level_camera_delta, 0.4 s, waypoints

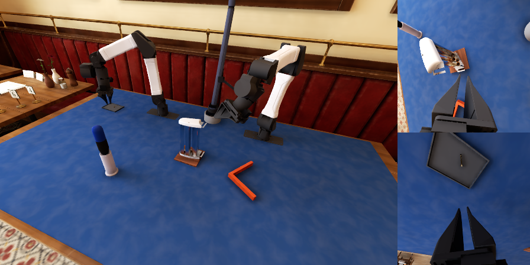R -503 484 951, 0 98 -18, 96 5 29, 15. L 91 370 640, -53 85 5, 69 40 60, 15. Camera 560, 2 58 81, 100 -4 0

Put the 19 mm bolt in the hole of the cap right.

R489539565508510497500 L500500500
